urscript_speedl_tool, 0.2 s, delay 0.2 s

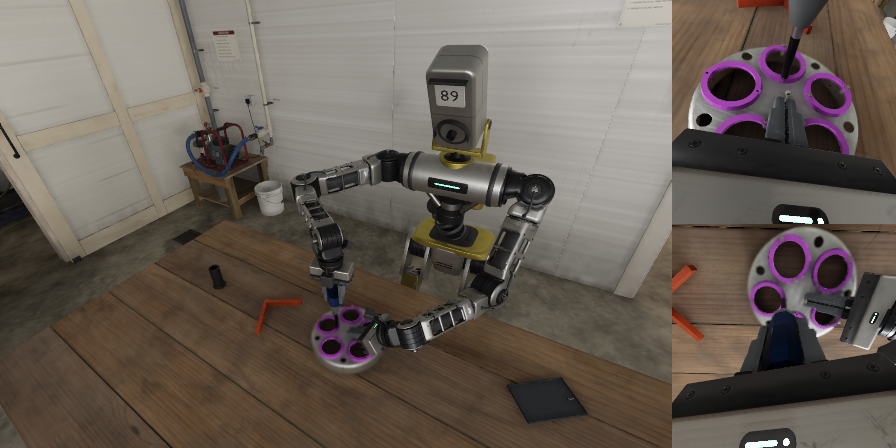R -52 683 684, -1 100 0, 94 0 -33, 33. L -6 805 658, -70 52 49, 58 1 81, 2. Base. Camera 854, -4 54 84, 100 7 0

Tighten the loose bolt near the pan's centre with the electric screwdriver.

speedl(in_tool([0.000, 0.000, 0.005, 0.00, 0.00, 0.00]), a=5) # right
rq_move(201) # right
speedl(in_tool([0.000, 0.000, 0.000, 0.00, 0.00, 0.00]), a=5) # left
rq_move(255) # left
set_base([0.000, 0.000, 0.00])
